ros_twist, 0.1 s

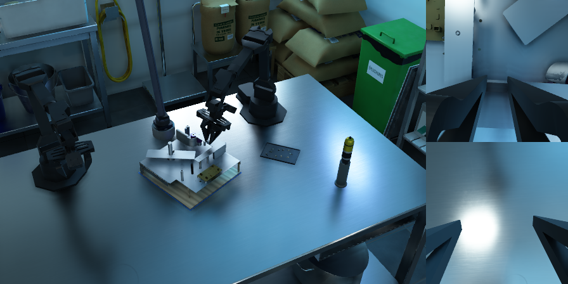R 322 -425 200, 0 0 -100, 1 100 0, 66. L 283 94 130, 9 -23 -97, -93 -36 0, 18. Camera 1635 -504 1308, -71 32 -63, 42 91 -1

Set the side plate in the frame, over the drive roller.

right_twist: {linear: {x: 0.000, y: 0.000, z: 0.000}, angular: {x: 0.00, y: 0.00, z: 0.00}}
right_gripper: {position: 0.066}
left_twist: {linear: {x: 0.000, y: 0.000, z: 0.000}, angular: {x: 0.00, y: 0.00, z: 0.00}}
left_gripper: {position: 0.032}
